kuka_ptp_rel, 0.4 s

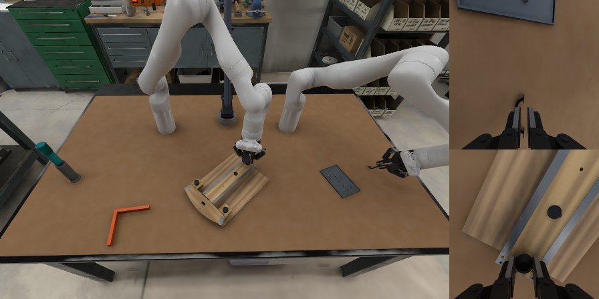R joints 54 40 0 93 0 48 -71, 348 79 88, 0 0 -100, -27 -96 0, 21. L joints -23 58 34 72 -14 83 -56, 376 656 74, -47 -17 -87, -81 -30 50, 8. Camera 879 -33 772, -65 1 -76, 2 100 0

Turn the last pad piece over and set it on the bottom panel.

R: PTP_REL {A1 -0.07, A2 0.63, A3 0.02, A4 0.61, A5 -0.01, A6 -1.24, A7 0.09}
R: GRIP(16.9)
L: GRIP(9.0)
